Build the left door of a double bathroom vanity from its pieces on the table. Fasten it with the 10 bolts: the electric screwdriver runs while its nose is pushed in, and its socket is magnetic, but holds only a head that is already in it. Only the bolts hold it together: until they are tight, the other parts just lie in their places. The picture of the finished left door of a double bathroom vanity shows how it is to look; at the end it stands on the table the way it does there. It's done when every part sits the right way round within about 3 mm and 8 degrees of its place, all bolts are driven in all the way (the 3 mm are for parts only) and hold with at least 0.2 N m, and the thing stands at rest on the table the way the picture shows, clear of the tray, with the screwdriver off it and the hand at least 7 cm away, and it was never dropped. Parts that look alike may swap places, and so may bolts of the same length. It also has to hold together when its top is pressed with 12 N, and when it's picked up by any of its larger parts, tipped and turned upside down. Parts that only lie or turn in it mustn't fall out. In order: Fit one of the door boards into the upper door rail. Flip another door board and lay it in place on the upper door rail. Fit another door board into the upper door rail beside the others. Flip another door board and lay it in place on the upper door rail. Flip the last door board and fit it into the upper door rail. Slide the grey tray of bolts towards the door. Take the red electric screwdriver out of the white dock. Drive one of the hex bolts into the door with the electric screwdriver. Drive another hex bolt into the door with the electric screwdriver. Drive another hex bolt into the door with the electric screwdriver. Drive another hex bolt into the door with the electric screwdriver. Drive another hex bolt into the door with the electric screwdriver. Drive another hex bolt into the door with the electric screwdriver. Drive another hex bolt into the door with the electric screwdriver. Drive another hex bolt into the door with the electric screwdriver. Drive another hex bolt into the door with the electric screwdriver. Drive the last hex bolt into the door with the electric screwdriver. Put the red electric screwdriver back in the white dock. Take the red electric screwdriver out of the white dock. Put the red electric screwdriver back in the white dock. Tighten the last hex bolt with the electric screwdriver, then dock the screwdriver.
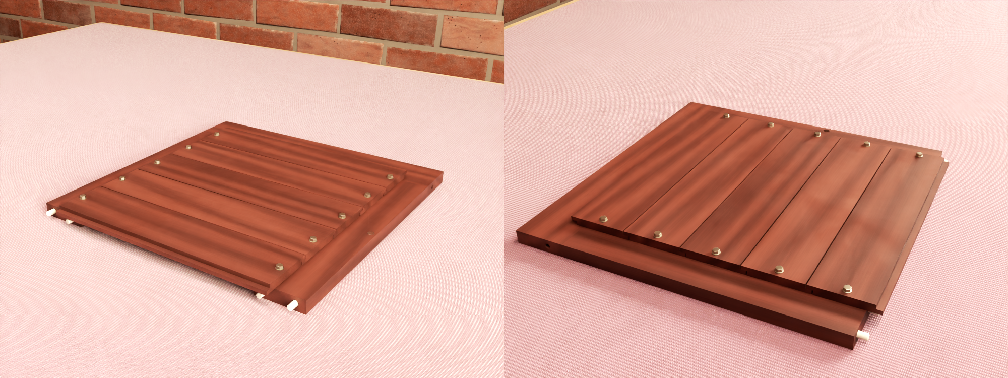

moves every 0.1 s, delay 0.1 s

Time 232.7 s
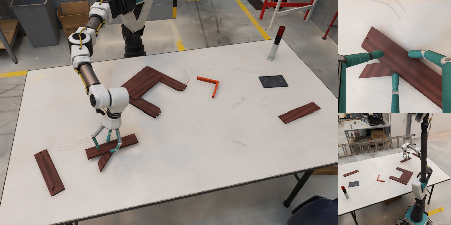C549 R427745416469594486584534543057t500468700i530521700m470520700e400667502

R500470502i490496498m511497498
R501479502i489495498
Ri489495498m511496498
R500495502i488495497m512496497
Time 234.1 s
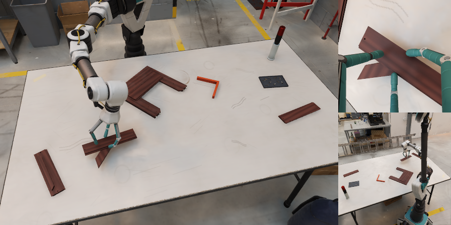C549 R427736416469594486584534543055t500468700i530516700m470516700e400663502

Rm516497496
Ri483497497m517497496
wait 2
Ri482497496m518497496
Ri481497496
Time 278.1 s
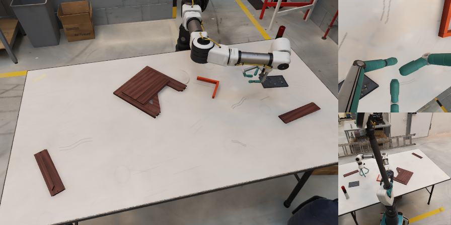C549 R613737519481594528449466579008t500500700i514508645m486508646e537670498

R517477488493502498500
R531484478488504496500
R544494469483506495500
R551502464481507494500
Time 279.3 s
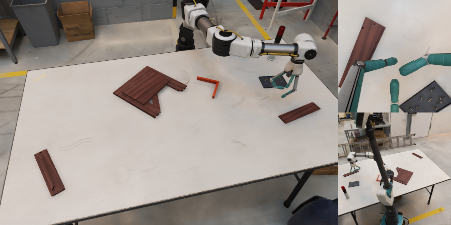C549 R654736485499598480465519592008t500500700i514508645m486508646e565663505

R553506460480507488500
R552507461480507488500
R545512467483505489500
R533520477487504492500
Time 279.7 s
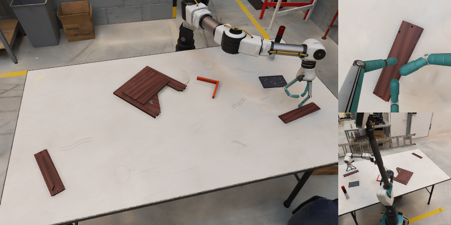C549 R669738471506592462474539589008t500500700i514508645m486508646e574664509

R518521487492502495500
R508515494
hold
hold
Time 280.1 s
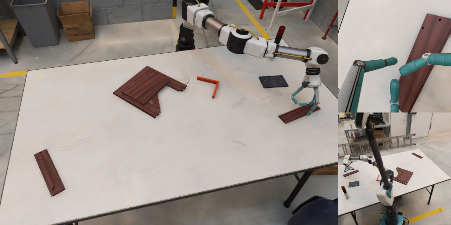C549 R678743464510587452480550585008t500500700i514508645m486508646e581667512

hold
hold
hold
hold
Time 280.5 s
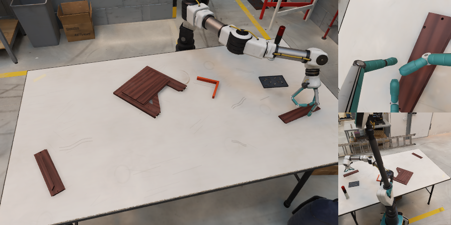C549 R678744464511586451480550584008t500500700i514508645m486508646e581668512

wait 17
R499499502
R499504504
R499511507
R499517507
R499519506
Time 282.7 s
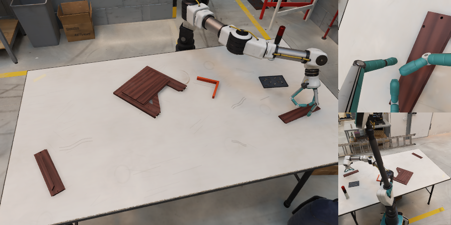C549 R678745464511586451480550584008t500500700i514508645m486508646e581668512

R497515507
R495509510
R492503515
R489499520e492497495
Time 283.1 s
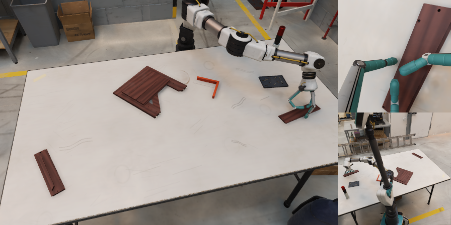C549 R678751466511586451480550584008t500500700i514508645m486508646e581671512

R486498526
R483498532
R482499536
R481498537500500500500t500501499
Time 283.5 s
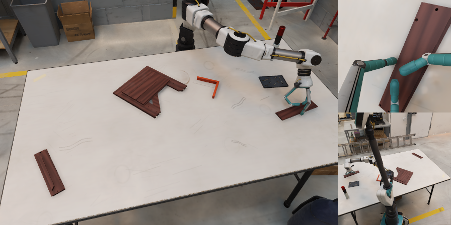C549 R674751473512586451480551584008t500499700i514508645m486508646e577669510

R482498537
R481498537
R482498536
R483498534
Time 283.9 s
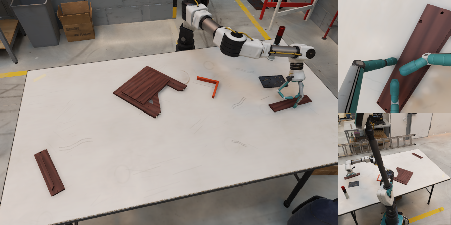C549 R669751485512586451480551584008t500500699i514508645m486508646e573668508

R489492523
R495484510
R500472502
R501464499
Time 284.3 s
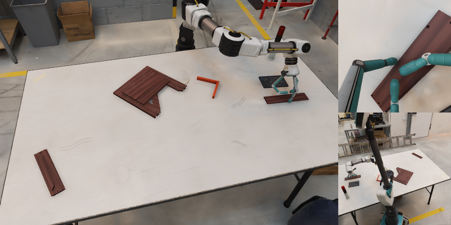C549 R665750493512586451480551584008t500500699i514508645m486508646e571667507

R500460500e498484501
R499462501
R499472501
hold
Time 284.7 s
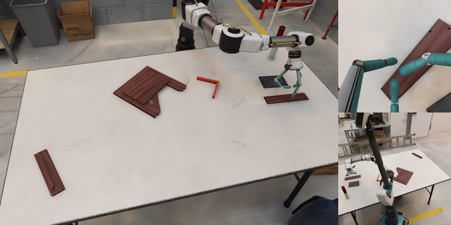C549 R665737493512586451480550584008t500500699i514508645m486508646e570661507

hold
hold
hold
hold
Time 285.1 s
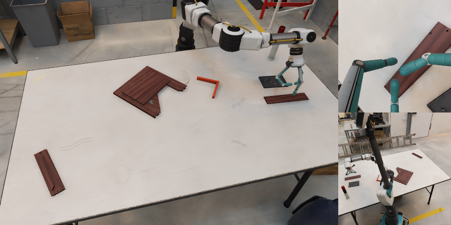C549 R665735493511586451480550584008t500500699i514508645m486508646e570660507

hold
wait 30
Rt500495502i502501506m499501505
Rt500472507i513508528m487507527
Rt500438507i538522548m461522548
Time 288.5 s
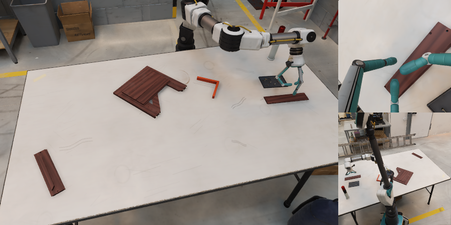C549 R665735493511586451480550584013t500496701i515509650m485509650e570660507

Rt500424500i555532543m445532543
Rt500437492i546526522m454526522
Rm477513505
Ri512507500m488507500
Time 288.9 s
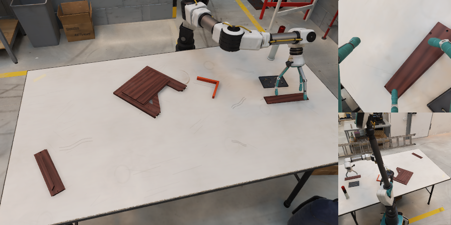C549 R665735493511586451480550584168t500406700i577544700m423544700e570660507

hold
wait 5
Rt500502501i499500500m501500500
R499500504503500500500t500506501i496498500m504498500
R499502506506501501500t500507500i495497500m505497500
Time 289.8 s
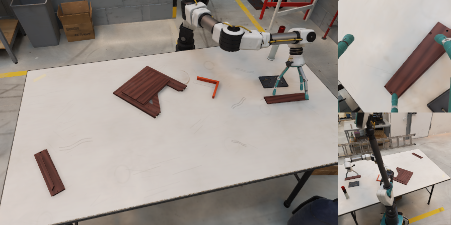C549 R665735493511586451480550584175t500405700i583548700m418548700e570660507

R499503509510502502500t500510500i492495500m508495500
R499504510511502502500t500502500i499499500m502499500
R499504511512502502500t500514503i482490504m518489504
R498504510512502502500t500528503i464479504m536479504
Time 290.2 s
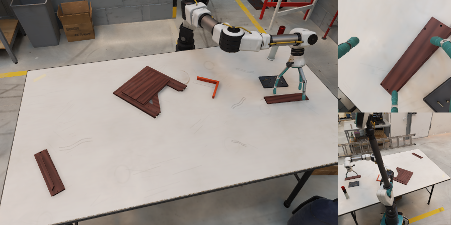C549 R665737496509591460481541589161t500413700i576544700m425544700e570662507

R497504510512502502500t500535502i456475501m544475501
R497505510512502503500t500538497i453473493m546473493
R498505511512502503500t500500497i509505496m491505496
R498504511512503503500t500501497i510506498m489506498
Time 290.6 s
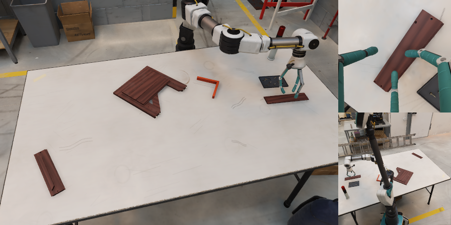C549 R664739499506596472482529594047t500459701i521512700m479512700e570663507

R498505510512503503500t500499499i514508500
R497505510512503502500t500500499i500500499m500500499
R497505510512502502500t500501500
R498505510512502503500m499501500
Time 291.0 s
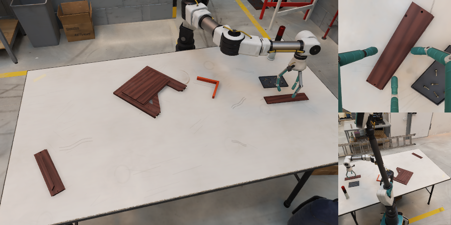C549 R664741504503599485484515598078t500452699i539522700m461522699e571666507

R498503508509502502500
hold
hold
R499499502
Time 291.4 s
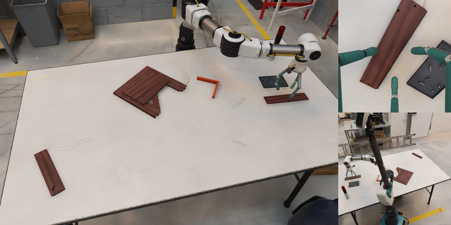C549 R663743506501600495486505599077t500454700i539522700m461523700e572668508

hold
hold
hold
hold
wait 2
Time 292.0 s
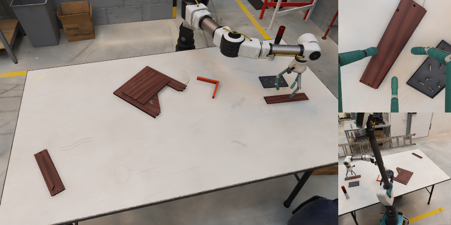C549 R663743506501600495486505599077t500454700i539522700m461523700e572668508

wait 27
R499498501500497500500
R501498500500486499500
R502498499500475497500
R502499498499466495500
R502499497499461494500
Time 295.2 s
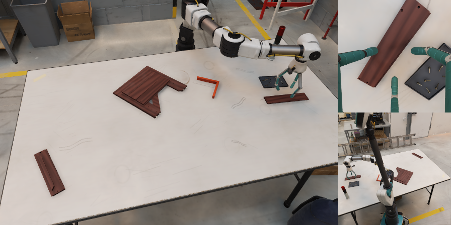C549 R664743506503600495470505595077t500454700i539522700m461523700e571669507

R502498497498459493500
R504498497497458493500
R504498497495458493500e487502494
R503498497494458493500
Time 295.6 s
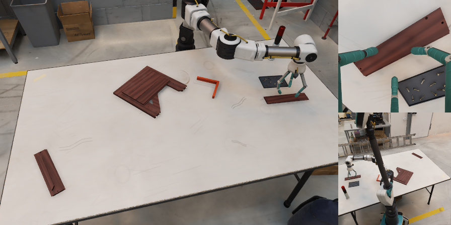C549 R665743505511599496437510577077t500454700i539522700m461523700e567670505

R503497497494458493500
R503497497493458493500
R503498497492459493500
R503499497491460493500t500499500i501501500m499501500
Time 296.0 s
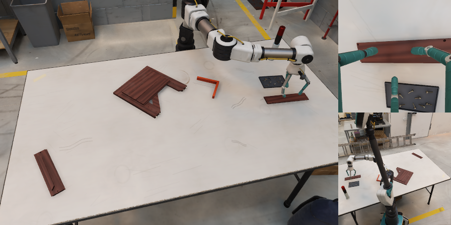C549 R667743504521598497408521534077t500454700i539522700m461523700e561670503

R503499497491461493500
R503498498492466494500
R502498499494477496500
hold
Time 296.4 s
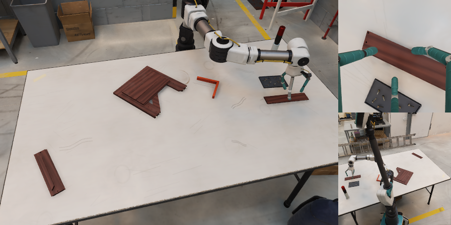C549 R668743502528596498404528496079t500454700i540523700m460523700e558672502

R500499501
hold
hold
hold
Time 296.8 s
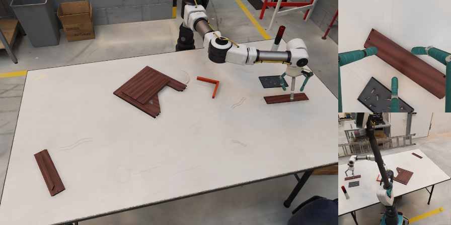C549 R669743502530595498406529485079t500454700i540523700m460523699e558672502

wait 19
R499501501
R498506501
R497511501
R497513501
R498513501
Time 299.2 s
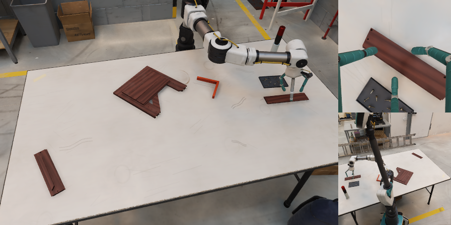C549 R668745502530595498406529485079t500454700i540523700m460523699e557673502

R498511501
R499509501
R499505501
hold
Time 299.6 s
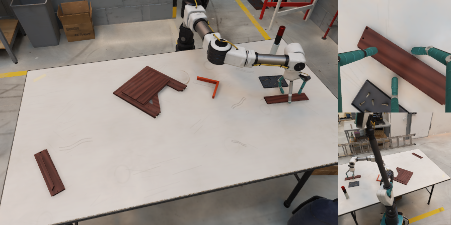C549 R668749502530595498406529485079t500454700i540523700m460523699e557674502

hold
Rt500502500i498499500m502499500
Rt500508500i493496500m506496500
Rt500512500i490494500m510494500
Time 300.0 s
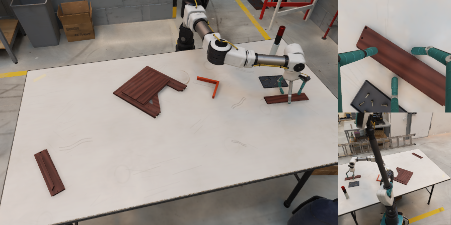C549 R668749502530595499406529485077t500455700i539523700m461523699e557675502

Rt500511500i491495500m510494500
Rt500507499i490494498m509495499
hold
Rt500507498i489494498m511495498
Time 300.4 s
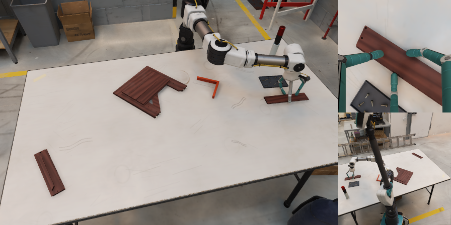C549 R668749502530595498406529485054t500468699i530516699m469516699e557675502

Rt500507499i488494498m513494498
Rt500506499i486494497m514494497
Rt500494502i498503501m503502501
Rm504504501
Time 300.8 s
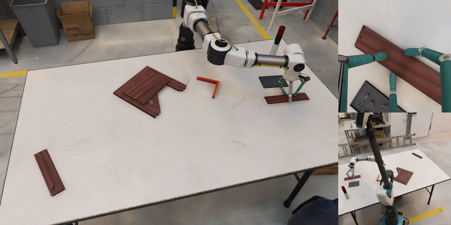C549 R668750502530595498406529485048t500475698i530513699m469513699e557675502

Ri497505500
Ri497504500m504503500
Ri496504500m505503499
hold
Ri495504500m506503499
hold
Ri494504499
R498499501m507502499
R498497501
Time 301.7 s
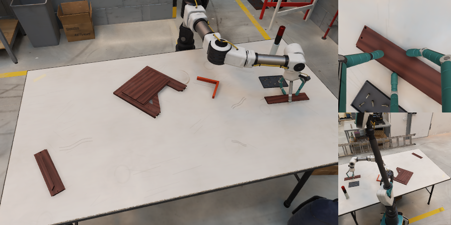C549 R668749502530595498406530485055t500468700i530517700m469517700e557675502

R499492501i493503500m508502499
R499486501
R500482501i492500499m508499498
Ri491498498
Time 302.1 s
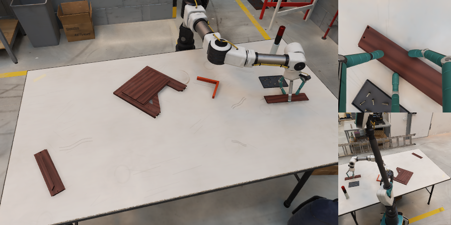C549 R668747502530595498406529485057t500468700i531521701m470520700e557674502

Ri490497498m508497498
Ri490496498
R500497502i490495498
Ri489495498m510497499
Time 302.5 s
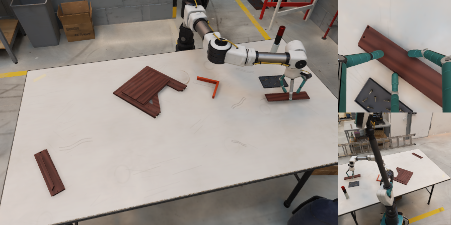C549 R668745502530595498406529485056t500468700i531519700m470518700e557673502

Ri489495498
Ri489496497m511496498
Ri488496497
hold
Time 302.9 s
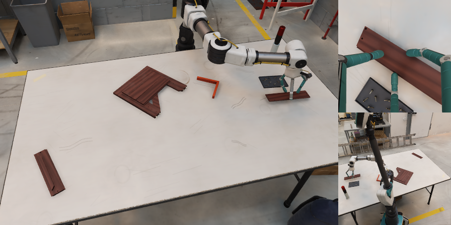C549 R668745502530595498406529485055t500468700i530516700m469517700e557673502

R499498501m513497498
Ri488498498
Rm514497497
Ri487498498
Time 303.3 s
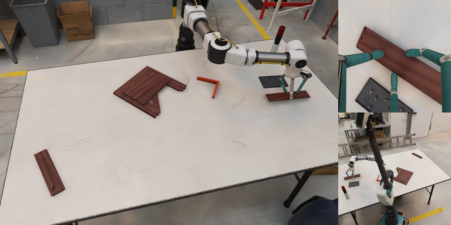C549 R668745502530595498406529485054t500468700i530516700m469517700e557673502

Rm514497497
Ri486498497m515497497
R496498497500506500500
R491498492500514501500i485498497e497495499
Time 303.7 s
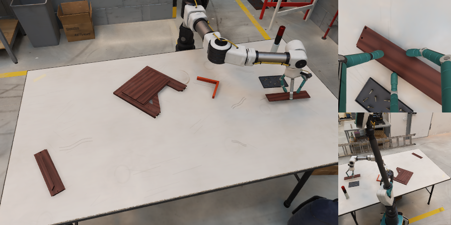C549 R668745502530595498406529485054t500468700i530516700m470516700e557673502

R486498487500521502500m516497497
R484497484500525502500i484498497m516497496
R483498484500527502500
R483498483500527501500m517497496
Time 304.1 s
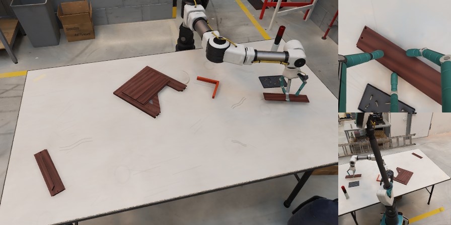C549 R663744497527596491404528510054t500468700i530516700m470516700e554671501

R482498483499527501500i483498496
R482498483499527500500m518497496
R483498484499527499500i482498496
R483498484499527499500
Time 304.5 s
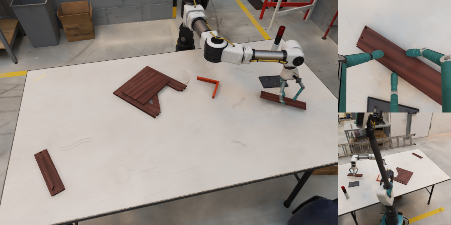C549 R658744491523596484410527535055t500468700i531516700m470516700e552670500

R483498484498527498500i481498496m519497496
R483498484498527498500
R484498484498527498500
R484498483498526497500i480497496m520497496
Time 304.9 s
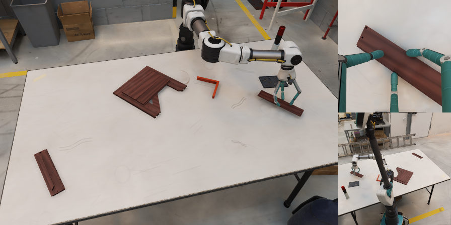C549 R653744485519595476425530559055t500468700i530517700m470516700e549670500

R488497487498520498500
R492498493498512498500
Ri479497495m521497495
hold
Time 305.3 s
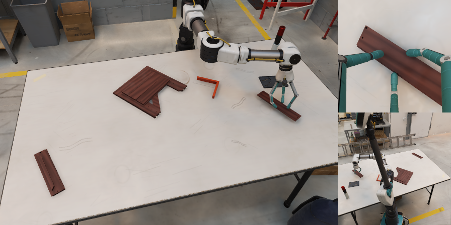C549 R649744480516594471440533573055t500468700i530517700m470516700e547669499

R499498501500501500500i478497495m522497495
hold
Ri477497495
Rm523497495
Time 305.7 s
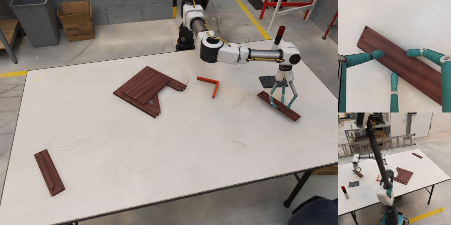C549 R649744480516594470441533574055t500468700i530517700m470517700e547669499

R500500501
R499506501i476497495m524497495
R499513501i476497494
R499515501i475497494
R499512501i475496494m525496494
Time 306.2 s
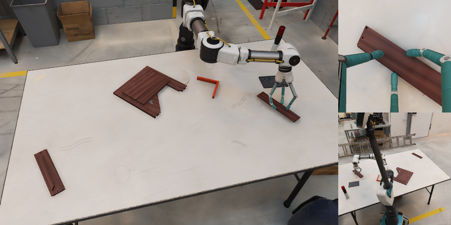C549 R649747480516594470441533574055t500468700i530517700m470517700e547670499

hold
Ri474496494m526496494
Ri474496494
Rm527496494
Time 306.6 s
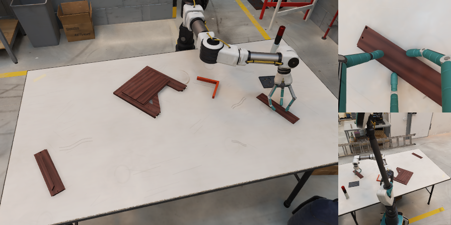C549 R649749480516594470441533574055t500468700i530517700m469516700e548671499

hold
Ri473496494
Ri473496493m528496493
Ri472496493
Rm529496493
hold
R500500501i471496493
R500500500t500495500i475498494m526499493
R501500500i475499494
Rt500495500i477499494m524500494e503498500
R501501499t500497500i478500495m523500494
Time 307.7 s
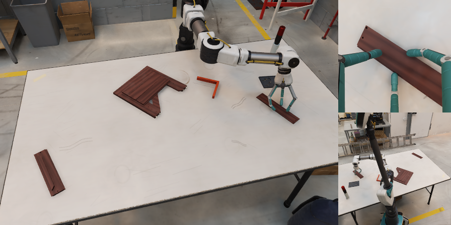C549 R649749480516594470441533574058t500463700i531518699m470517699e548671499

R501500499t500496500i480501495m520501495
Rt500496500i482501496m518502495
Ri483501496m516501496
Rm515501496
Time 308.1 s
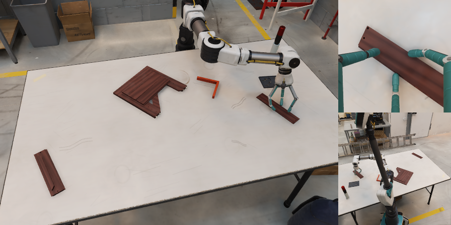C549 R650749480516594470441533574064t500458700i531520699m470520699e549670499

Ri485500497m514501497
R499500501i486500498m513501497
Rm511501498
Ri488500499m510501498
Ri489500499m509500499
Ri490500500m508500499
Ri491500500m506501500
Ri492500500m505501500
Ri494500500m504501500
Ri495500500m503500500
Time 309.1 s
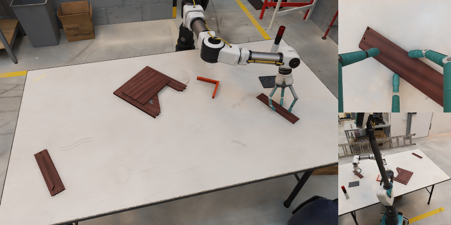C549 R650749479516594470441533574065t500458700i531521699m470521699e549670499

Ri496500500m502500500
Ri497500500m500500499
Ri499500500m499500500
Ri499500500m498500500
Ri501500501m496500501
Ri502501501m495500501
